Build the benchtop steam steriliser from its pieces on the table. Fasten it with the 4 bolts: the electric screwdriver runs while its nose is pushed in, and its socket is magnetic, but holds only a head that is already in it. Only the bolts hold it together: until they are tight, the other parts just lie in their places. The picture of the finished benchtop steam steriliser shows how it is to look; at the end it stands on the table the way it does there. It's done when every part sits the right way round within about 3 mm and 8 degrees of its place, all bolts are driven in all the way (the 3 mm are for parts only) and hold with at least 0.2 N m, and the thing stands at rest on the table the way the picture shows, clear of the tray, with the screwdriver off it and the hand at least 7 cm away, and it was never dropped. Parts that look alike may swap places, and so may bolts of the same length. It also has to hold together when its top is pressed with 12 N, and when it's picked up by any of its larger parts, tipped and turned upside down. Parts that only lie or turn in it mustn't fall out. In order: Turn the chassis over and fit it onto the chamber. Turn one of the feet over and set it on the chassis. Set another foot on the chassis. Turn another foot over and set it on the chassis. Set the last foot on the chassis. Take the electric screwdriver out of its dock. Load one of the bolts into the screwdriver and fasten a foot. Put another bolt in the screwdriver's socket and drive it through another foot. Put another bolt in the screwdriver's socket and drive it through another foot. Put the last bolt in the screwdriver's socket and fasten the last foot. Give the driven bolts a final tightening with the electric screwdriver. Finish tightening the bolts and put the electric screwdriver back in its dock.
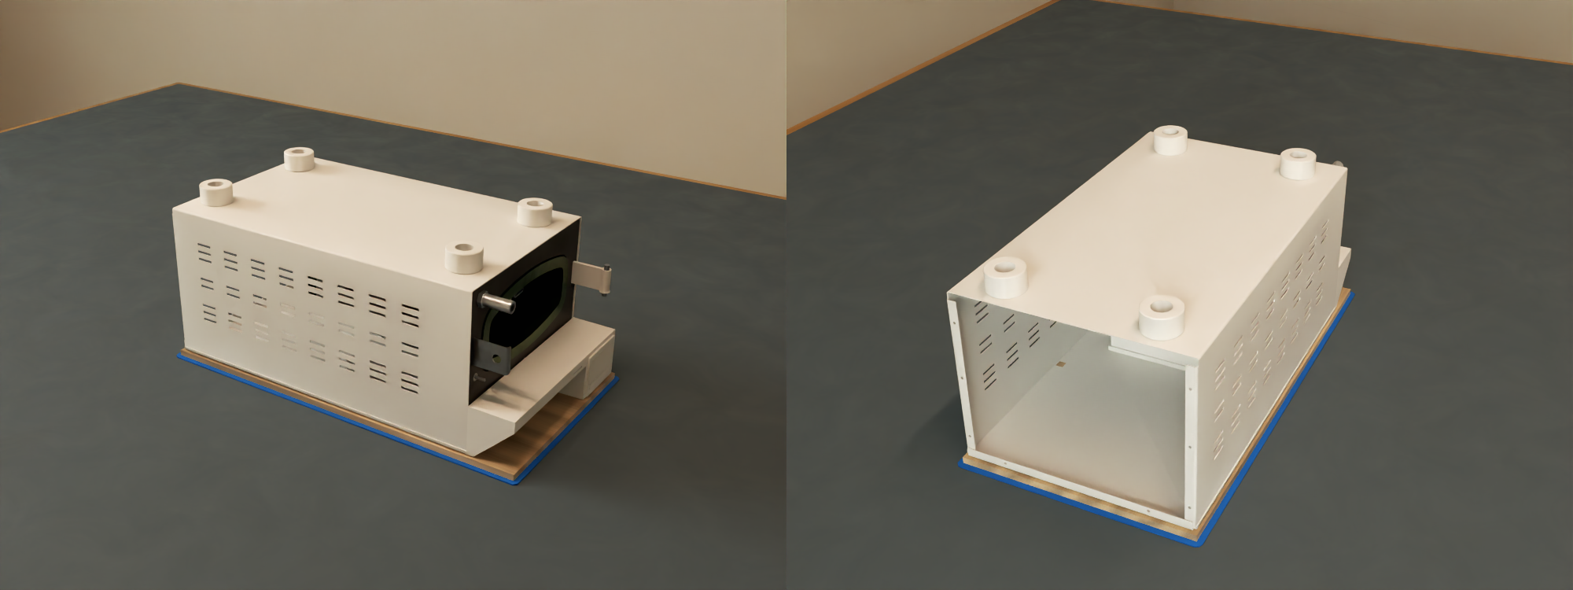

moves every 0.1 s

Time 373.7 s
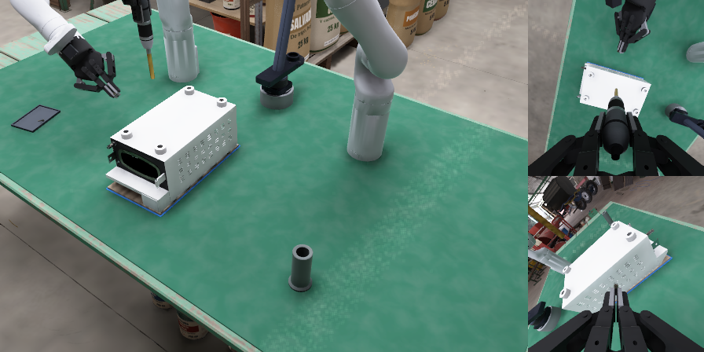C541 R406667517570547447429552453001e348574615 L431614505499600499529502596029e506553492

R530493486476490502500
R531493486476491502500
R530493486476492502500
R530493488476493502500
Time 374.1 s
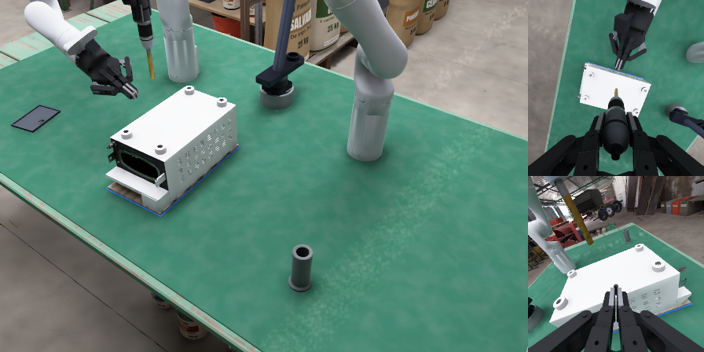C541 R419664512576530443436529429001e336594618 L431614505499600499530502596029e506553492

R528492488476495503500
R526492490478496503500
R521494491483497502500
R516496494488497501500
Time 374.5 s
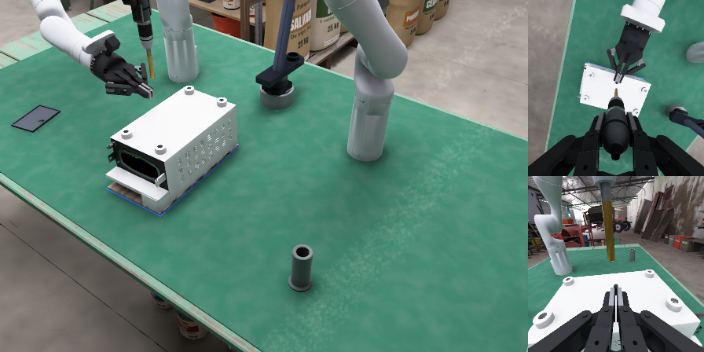C541 R429662509579517441439506421001e328618618 L431614505499600499530502596029e506553492

R508498496493498501500
R503499498
R501500499499500500500
R501500500
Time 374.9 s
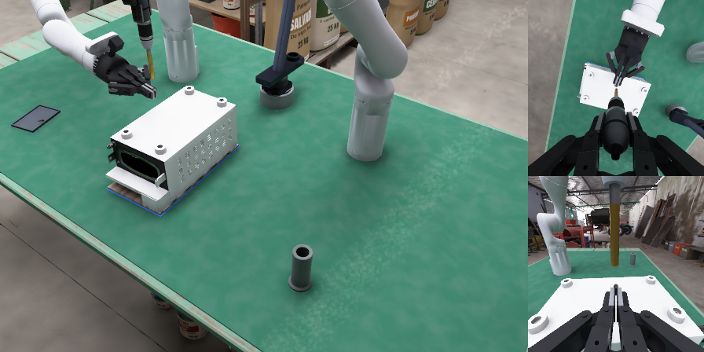C541 R431661508579514441440500420001e327623617 L431614505499600499530502596029e506553492

hold
hold
hold
hold
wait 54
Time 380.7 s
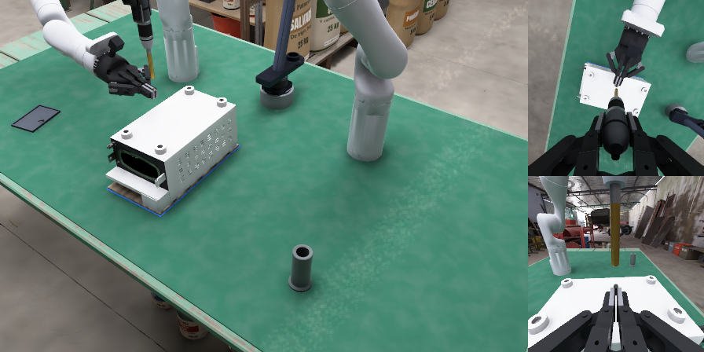C541 R431661508579514441440500420001e327624617 L431614505499600499529502596029e506553492

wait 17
L500500500
L500504500
L500509499
L499513499
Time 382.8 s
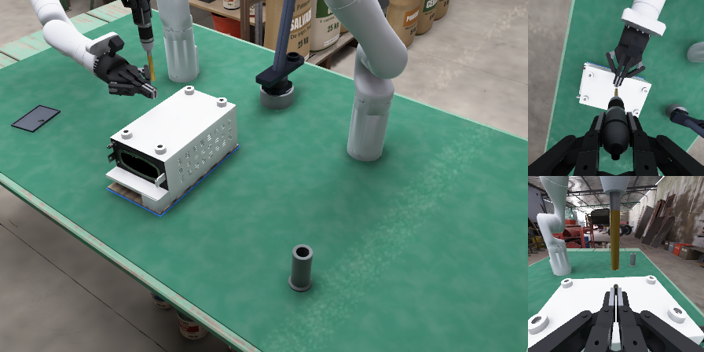C541 R431661508579514441440500420001e327624617 L431615505499600498530502596029e506553492

L499514500
L499512501
L500507500
L501503500
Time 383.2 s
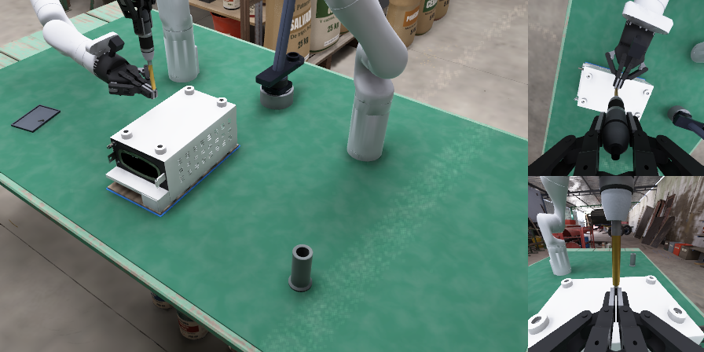C541 R431661508579514441440500420001e327624617 L431621505499600499529502596029e507553491

L502502500
R500499500 L500502501
hold
L498502500
